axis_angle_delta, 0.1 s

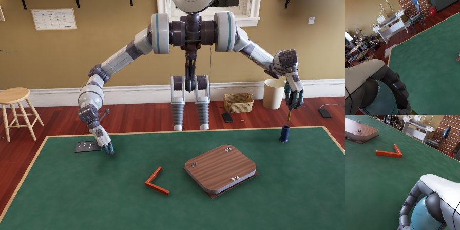R 542 -482 773, -10 20 -97, 92 38 -2, 0, tips 24 49 133, 28 64 135, 9 55 83. L 461 503 996, 4 1 -100, -96 -27 -4, 23, tips 21 -36 153, 33 -80 155, 9 -80 154. Base. Camera 1793 -144 1795, -85 0 -53, 2 100 -3

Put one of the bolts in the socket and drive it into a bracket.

right position: 0.5 0.9 1.6; rotation: -0.85 -0.47 0.23 4.4; thumb: 0.0 0.3 -0.1; index: 0.0 -0.2 -0.1; middle: 0.0 0.0 0.1
left position: 0.1 -0.4 0.3; rotation: -0.72 -0.39 -0.58 0.9; gripper: 0.8; thumb: 0.2 -2.7 -0.9; index: -0.1 1.3 -0.5; middle: -0.1 1.5 -0.6
